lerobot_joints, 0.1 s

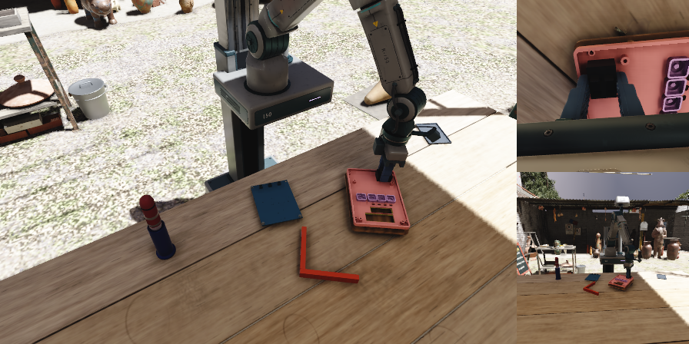R joints -3 41 9 107 -11 32 -35, 551 89 57, 1 0 -100, 81 -59 1, 29. Torso joints 505. Base. Camera 940 -530 688, -63 35 -69, 50 87 -2
{"j1.pos": -3.4, "j2.pos": 41.4, "j3.pos": 8.8, "j4.pos": 106.8, "j5.pos": -10.8, "j6.pos": 32.1, "j7.pos": -34.7, "grip.pos": 26, "t1.pos": 505.0, "forward.pos": 0.0, "left.pos": 0.0, "turn_left.pos": 0.0}

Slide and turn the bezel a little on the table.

{"j1.pos": -1.4, "j2.pos": 40.5, "j3.pos": 9.5, "j4.pos": 108.9, "j5.pos": -12.7, "j6.pos": 31.2, "j7.pos": -38.8, "grip.pos": 0, "t1.pos": 505.1, "forward.pos": 0.0, "left.pos": 0.0, "turn_left.pos": 0.0}
